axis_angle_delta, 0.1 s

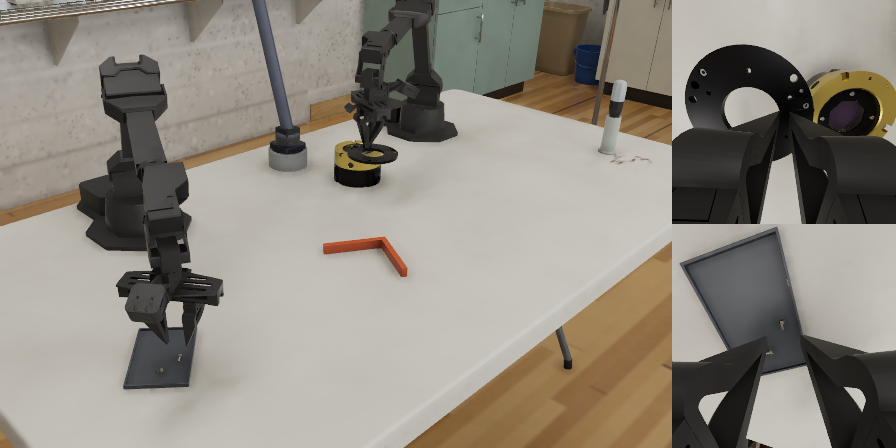R 508 -671 49, 0 0 -100, 79 61 0, 30. L 257 22 127, -1 -1 -100, -91 41 0, 7. Camera 1310 -1138 703, -63 63 -45, 70 71 2

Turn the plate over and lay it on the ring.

right position: 0.0 0.0 -0.2; gripper: 3.0
left position: 0.0 0.0 0.0; gripper: 0.3
